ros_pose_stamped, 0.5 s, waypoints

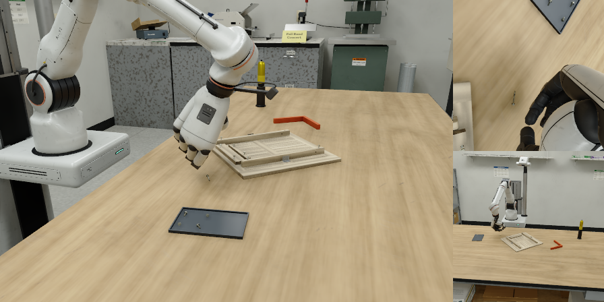R 530 -20 822, -33 64 -69, -26 -77 -59, 0, tips 25 53 155, 26 80 157, 9 62 105, -14 57 94, -30 56 85. Base. Camera 858 -901 1167, -28 90 -34, 96 29 -1
pose: {position: {x: 0.5296, y: -0.0200, z: 0.8224}, orientation: {x: -0.917, y: 0.067, z: 0.204, w: 0.336}}
gripper: {position: 0.0000}
thumb: {thumb_x: 0.0247, thumb_y: 0.0531, thumb_z: 0.1548}
index: {index_x: 0.0260, index_y: 0.0803, index_z: 0.1568}
middle: {middle_x: 0.0093, middle_y: 0.0619, middle_z: 0.1049}
ring: {ring_x: -0.0141, ring_y: 0.0573, ring_z: 0.0938}
little: {little_x: -0.0299, little_y: 0.0558, little_z: 0.0848}
base: {forward: 0.0000, left: 0.0000, turn_left: 0.000}

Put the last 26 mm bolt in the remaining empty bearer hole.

pose: {position: {x: 0.5267, y: -0.0153, z: 0.8175}, orientation: {x: -0.931, y: 0.211, z: 0.182, w: 0.235}}
gripper: {position: 0.0003}
thumb: {thumb_x: 0.0247, thumb_y: 0.0532, thumb_z: 0.1548}
index: {index_x: 0.0259, index_y: 0.0793, index_z: 0.1567}
middle: {middle_x: 0.0093, middle_y: 0.0620, middle_z: 0.1051}
ring: {ring_x: -0.0140, ring_y: 0.0573, ring_z: 0.0939}
little: {little_x: -0.0298, little_y: 0.0558, little_z: 0.0849}
base: {forward: 0.0001, left: -0.0001, turn_left: 0.000}
